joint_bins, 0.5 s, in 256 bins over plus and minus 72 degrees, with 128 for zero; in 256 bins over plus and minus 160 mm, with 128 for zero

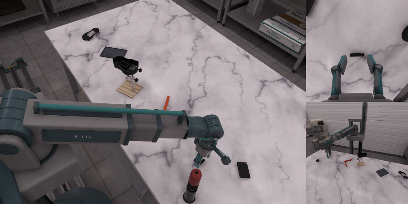R joints 26 75 75 75 0 -75 -126, 577 -262 37, 0 0 -100, -99 -17 0, 54. Torso joints 691. Base. Camera 136 -548 972, 37 54 -76, 82 -57 0

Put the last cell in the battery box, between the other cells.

128 126 129 129 127 131 129 129 128 128 128 128
